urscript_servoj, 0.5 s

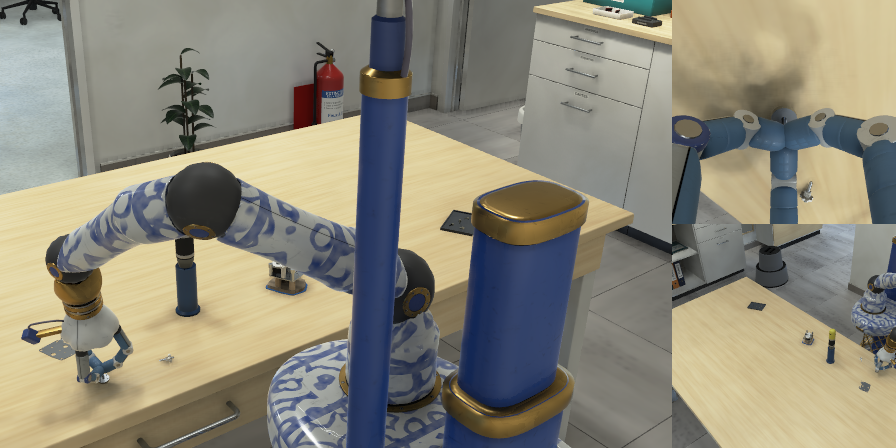R joints -82 53 -50 98 34 48 71, 426 322 23, 15 -17 -97, 64 -74 22, 0, tips 0 -6 132, 6 3 133, -7 4 133. Torso joints 456. Base. Camera -746 758 884, 71 -56 -43, -61 -79 3
servoj([-1.4399, 0.9271, -0.8727, 1.7049, 0.6001, 0.8402, 1.2362])
rq_move(255)
set_thumb([0.000, -0.006, 0.132])
set_index([0.006, 0.003, 0.133])
set_middle([-0.007, 0.004, 0.133])
set_torso([0.456])
set_base([0.000, 0.000, 0.0000])

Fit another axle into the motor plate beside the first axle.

servoj([-1.4404, 0.9235, -0.8754, 1.7029, 0.5969, 0.8451, 1.2371])
set_thumb([0.000, 0.002, 0.126])
set_index([-0.007, -0.004, 0.121])
set_middle([0.005, -0.002, 0.123])
